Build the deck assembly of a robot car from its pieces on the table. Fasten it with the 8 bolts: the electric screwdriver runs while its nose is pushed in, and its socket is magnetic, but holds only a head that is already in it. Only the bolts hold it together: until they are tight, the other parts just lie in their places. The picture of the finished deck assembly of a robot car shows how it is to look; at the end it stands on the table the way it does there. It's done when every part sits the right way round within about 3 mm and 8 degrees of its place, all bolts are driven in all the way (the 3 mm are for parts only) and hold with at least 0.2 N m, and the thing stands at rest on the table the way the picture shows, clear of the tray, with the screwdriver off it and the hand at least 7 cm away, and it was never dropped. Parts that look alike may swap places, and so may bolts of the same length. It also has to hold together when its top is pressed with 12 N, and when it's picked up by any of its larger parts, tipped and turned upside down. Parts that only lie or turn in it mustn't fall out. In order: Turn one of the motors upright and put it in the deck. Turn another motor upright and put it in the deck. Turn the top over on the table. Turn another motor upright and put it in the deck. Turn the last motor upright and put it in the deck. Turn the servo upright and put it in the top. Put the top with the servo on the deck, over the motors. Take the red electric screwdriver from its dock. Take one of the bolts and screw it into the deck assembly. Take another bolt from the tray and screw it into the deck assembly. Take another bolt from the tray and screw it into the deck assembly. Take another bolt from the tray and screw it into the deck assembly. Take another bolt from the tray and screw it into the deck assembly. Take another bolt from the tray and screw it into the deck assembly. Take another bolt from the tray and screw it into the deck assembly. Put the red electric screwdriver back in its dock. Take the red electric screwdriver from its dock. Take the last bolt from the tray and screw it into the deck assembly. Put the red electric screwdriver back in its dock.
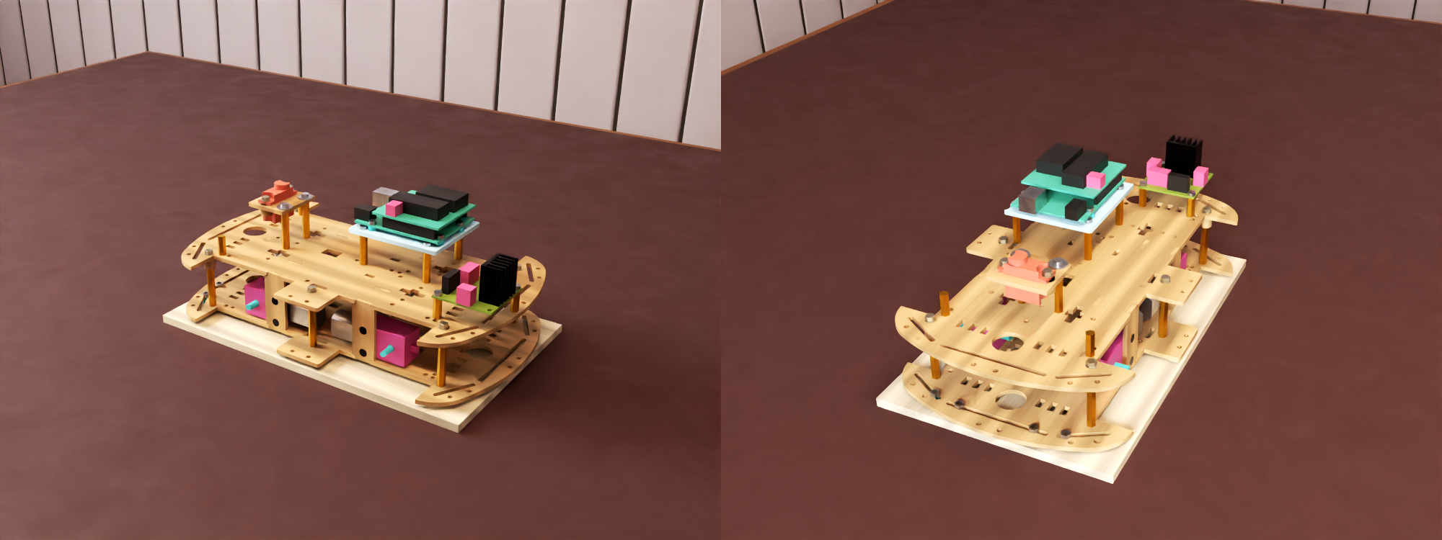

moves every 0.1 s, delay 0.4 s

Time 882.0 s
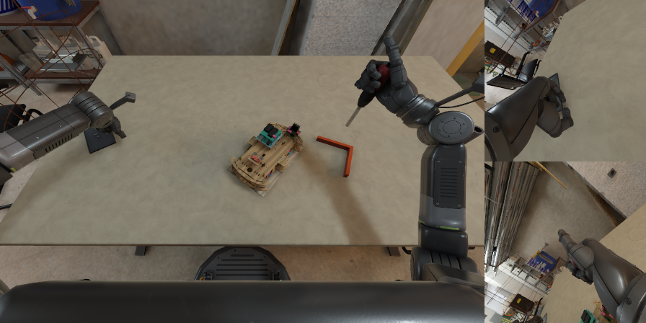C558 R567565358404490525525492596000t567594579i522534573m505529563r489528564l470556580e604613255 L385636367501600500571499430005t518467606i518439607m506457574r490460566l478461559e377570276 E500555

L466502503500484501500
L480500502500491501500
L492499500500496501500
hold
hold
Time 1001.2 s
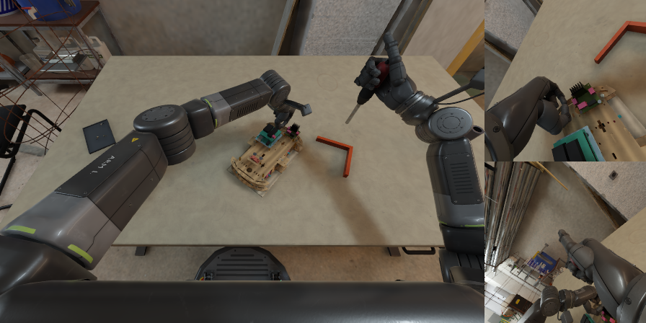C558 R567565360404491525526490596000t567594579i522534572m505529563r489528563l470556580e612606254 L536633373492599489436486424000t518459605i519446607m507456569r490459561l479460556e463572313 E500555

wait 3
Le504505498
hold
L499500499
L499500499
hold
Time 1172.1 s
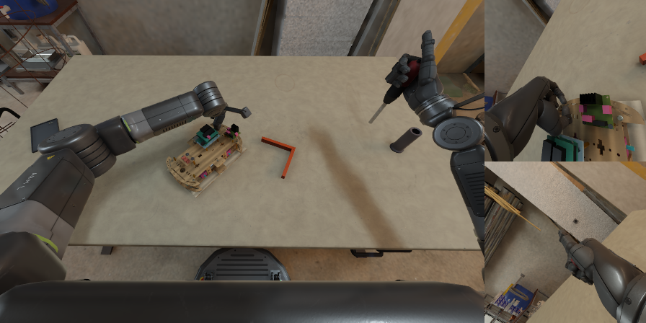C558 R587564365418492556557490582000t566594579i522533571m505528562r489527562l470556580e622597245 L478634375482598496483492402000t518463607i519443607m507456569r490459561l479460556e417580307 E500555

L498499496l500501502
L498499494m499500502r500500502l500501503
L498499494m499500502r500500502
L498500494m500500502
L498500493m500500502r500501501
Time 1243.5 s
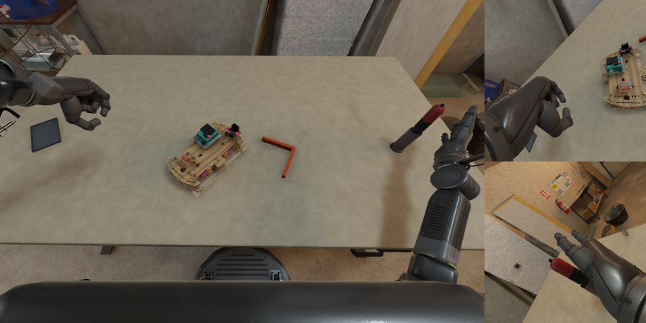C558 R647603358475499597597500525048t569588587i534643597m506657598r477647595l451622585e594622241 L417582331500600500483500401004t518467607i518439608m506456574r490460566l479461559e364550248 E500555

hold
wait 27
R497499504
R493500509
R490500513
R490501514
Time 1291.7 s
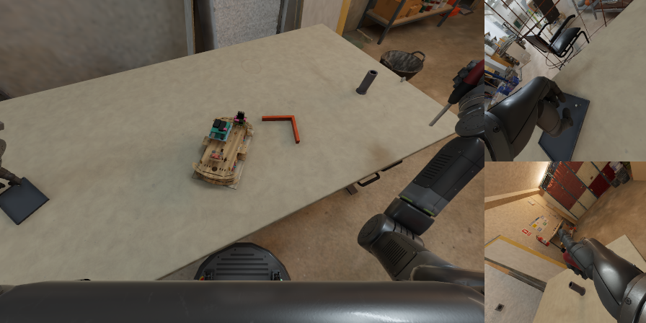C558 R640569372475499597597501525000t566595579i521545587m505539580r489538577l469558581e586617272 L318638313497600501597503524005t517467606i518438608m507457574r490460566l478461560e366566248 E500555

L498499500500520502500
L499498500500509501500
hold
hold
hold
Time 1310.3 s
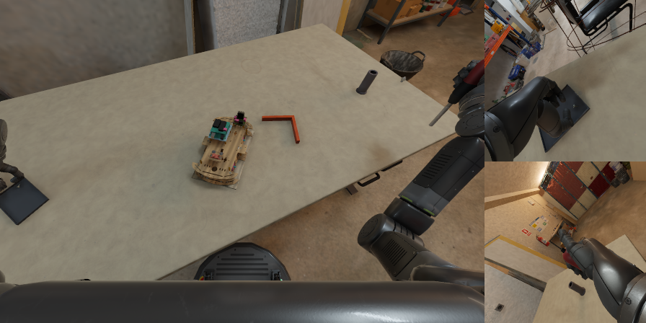C558 R640569372475499597597501525000t566595579i521545587m505539580r489538577l469558581e586617272 L318638314500600501572500569006t518468607i518438608m506457574r490460566l478461559e375582262 E500555

Rm500500496
L501499499
hold
hold
Ri500499496
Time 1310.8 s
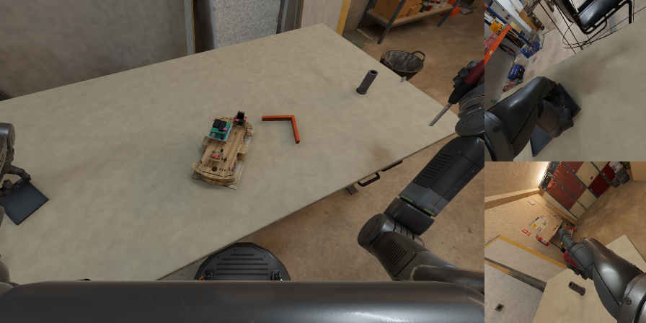C558 R640569372475500597597501525000t566595579i521545587m505539580r489538577l469558581e586617271 L316645316500600500572499569006t518468607i518438608m506457574r490460566l478461559e378583268 E500555

hold
L500500500
L500502500
L500504500
L500503499
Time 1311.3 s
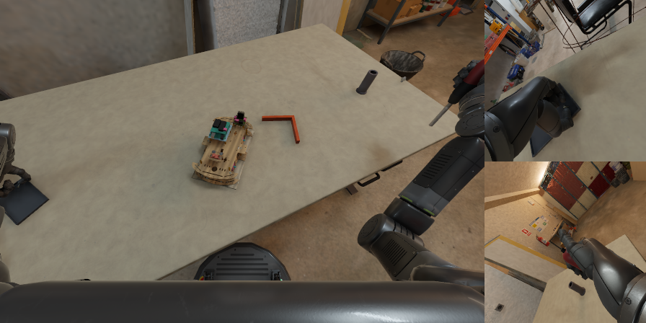C558 R640569372475499597597501525000t566595579i521545586m505539580r489538577l469558581e586617272 L316645316500600500572500569006t518468607i518438608m506457574r490460566l478461559e378583268 E500555

hold
hold
hold
hold
hold
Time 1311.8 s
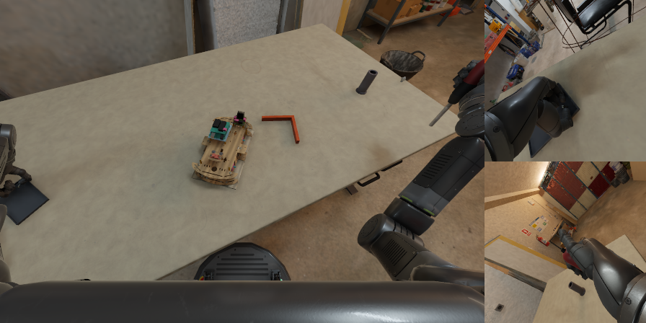C558 R640569372475499597597501525000t566595579i521545586m505539580r489538577l469558581e585617272 L316646317500600501572499569006t517468606i518438608m506457574r490460566l478461559e378583269 E500555

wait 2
Lt500499500i500501500l501500500
L501501499t500497499i500503499m500500499r500500499l501500499
Lt501494498i501505498m500500497r500500497l501500497
Lt501494498i501505497m500500497
Lm500500497r500500497l500500497
Li500503500m500500497r500500497
Li500501501m500500497r500500497l500500498
Lt500498500i500502500m500500497r500500497l501499498
L500499499t500497500i500503500m500500497r500499497l501499498
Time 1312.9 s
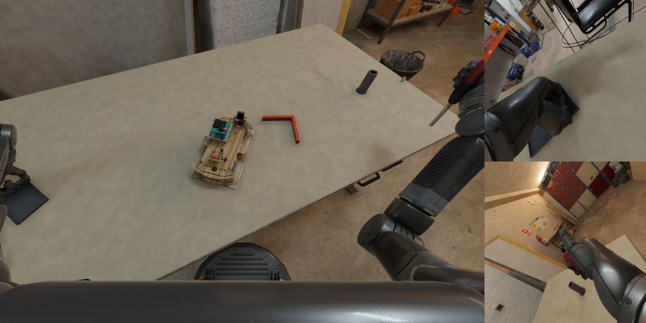C558 R640569372475499597597501525000t566595579i521545586m505539580r489538577l469558581e586617272 L316646316500600501572499569000t518462604i519443605m506457571r490460563l479461556e379583269 E500555

L500500499m500500497l500499498
Lm500500497r500499498
Lt500498500m500499498l500499499
Lt500497499i500503499r500499499l500499499
Lt500496499m500499499
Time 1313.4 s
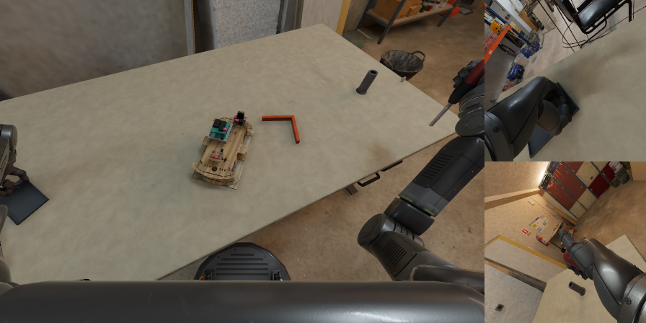C558 R640569372475499597597501525000t566595579i521545586m505539580r489538577l469558581e585617272 L316646316500600501572500569000t518460604i519446606m507456566r490460558l479459553e379584269 E500555

Li501504498r499499499
Lr499499499
Lr500498499
L500501500t500496498
hold
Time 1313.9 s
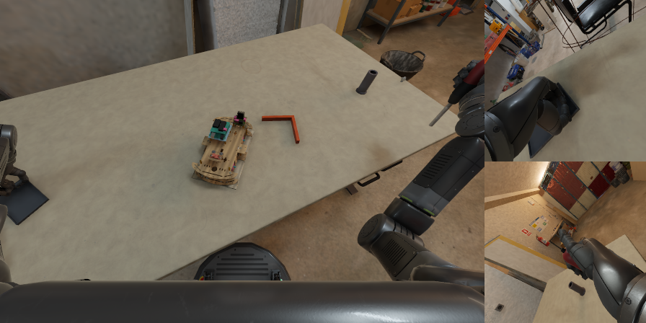C558 R640569372475499597597501525000t566595579i521545586m505539580r489538577l469558581e585617272 L316646316500600501572500569000t518459605i519446606m507455563r490458557l478458551e379584269 E500555

hold
Le508512503
Li500504499
Lt500498499i500503499
L501500499i500502499
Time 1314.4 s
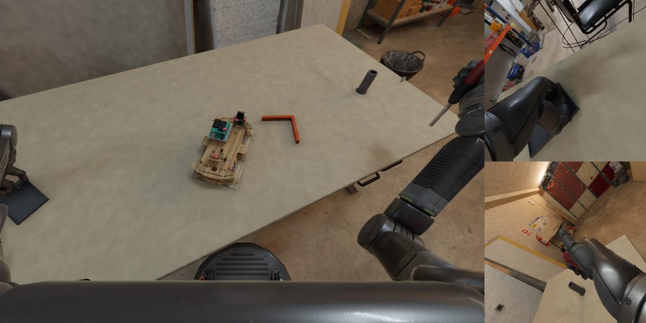C558 R640569372475499597597501525000t566595579i521545586m505539580r489538577l469558581e585617272 L316646316500600501572500569000t518459605i519446606m507455563r490457556l478458551e379584269 E500555

Lt500499500i500501500m500500501r500501501l500501501
Lm500500502r500501502
L501499499m500501503r500501503l501501502
Lm500501503
L500497499i500501500m500500503r500501502l501500502
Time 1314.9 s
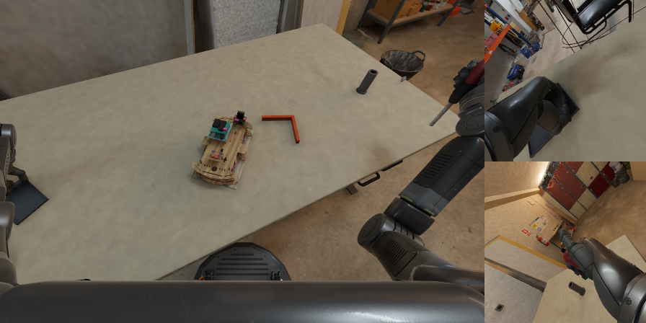C558 R640569372475499597597501525000t566595579i521545586m505539580r489538577l469558581e585617272 L316646316500600501572500569000t518459605i519446607m507455563r490457556l478458551e381586270 E500555

L500496499m500500502
L500493500m500500502r500501502
L500491500l500501501
hold
hold
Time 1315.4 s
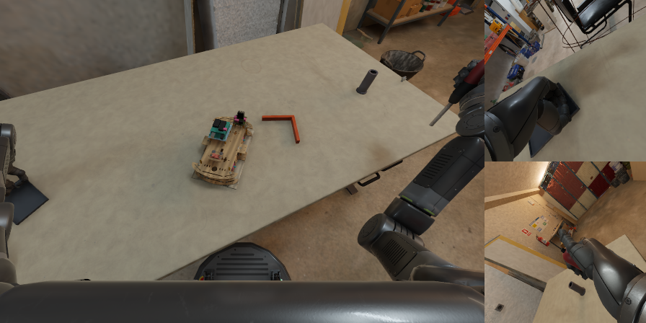C558 R640569372475499597597501525000t566595579i521545586m505539580r489538577l469558581e586617272 L316645316500600500572500569000t518459605i519446607m507456567r490459559l479459554e381586269 E500555

Lm500500501
hold
Ll500500501
hold
hold
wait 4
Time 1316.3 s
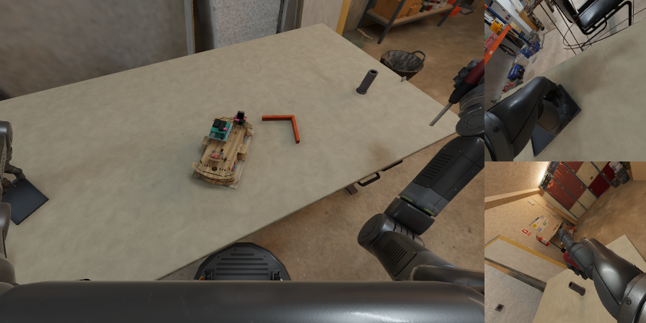C558 R640569372475499597597501525000t566595579i521545586m505539580r489538577l469558581e586617272 L316643316500600500572500569000t518459605i519446607m507456569r490459561l479460556e380586269 E500555

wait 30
L501494499
L501486499
L501481498
L501481499
L501485499
hold
L500497499
hold
hold
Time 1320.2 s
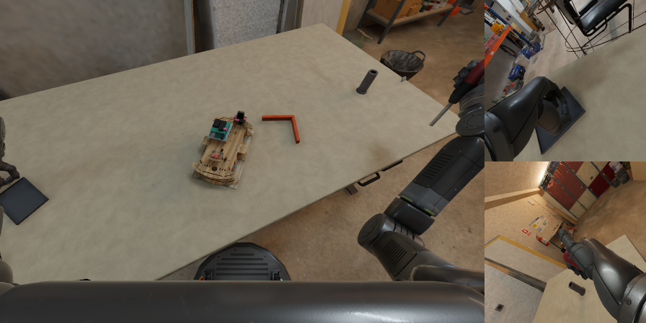C558 R640569372475499597597501525000t566595579i521545586m505539580r489538577l469558581e586617272 L316638316500600500572500569000t518459605i519446607m507456569r490459561l479460556e378585267 E500555

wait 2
B502493507
B507480520
B513465533
B517455542
B519450547
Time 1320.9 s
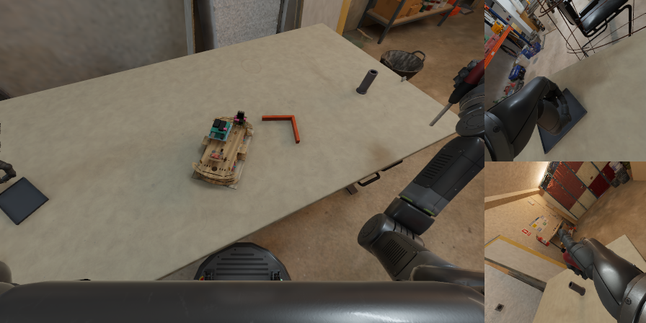C558 R640569372475499597597501525000t566595579i521545586m505539580r489538577l469558581e586617272 L316636316500600500572500569000t518459605i519446607m507456569r490459561l479460556e378584267 E500555

B520450548
B517456542
B512468531
B507482517
B503491509
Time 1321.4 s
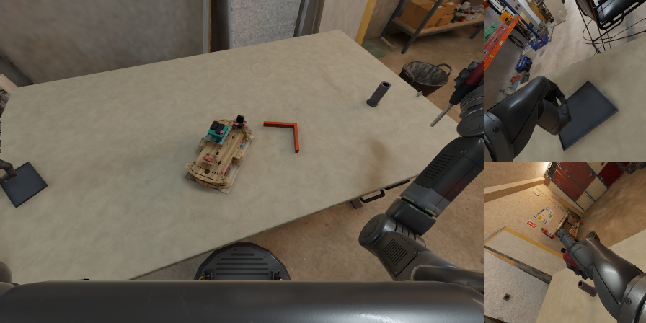C558 R641569372475499597597501525000t566595579i521545586m505539580r489538577l469558581e586617272 L317635316500600501572500569000t518459605i519446607m507456569r490459561l479460556e378584267 E500555

B501485514
B503470528
B506457540
B508448547
B509446548
